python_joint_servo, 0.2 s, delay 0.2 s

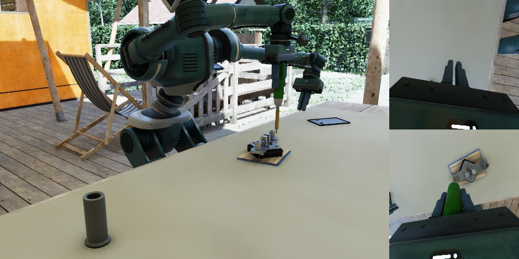R joints 111 12 -95 85 -71 92 72, 449 4 220, 1 -1 -100, 0 -100 1, 32. L joints 27 83 -31 108 -69 77 -73, 376 336 81, 2 -50 -86, -100 1 -2, 7. Torso joints 293. Base. Camera 1005 -1003 379, -65 71 -26, 74 67 -1
right.servo_j([1.929, 0.211, -1.652, 1.486, -1.234, 1.598, 1.262])
right.gripper.move(0.032)
left.servo_j([0.470, 1.441, -0.538, 1.891, -1.207, 1.341, -1.269])
left.gripper.move(0.007)
torso.move(0.293)
base.move(0.000, 0.000, 0.000)

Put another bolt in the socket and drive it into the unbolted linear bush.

right.servo_j([1.931, 0.210, -1.651, 1.485, -1.233, 1.601, 1.262])
right.gripper.move(0.000)
left.servo_j([0.543, 1.440, -0.553, 1.782, -1.503, 1.531, -1.337])
left.gripper.move(0.009)
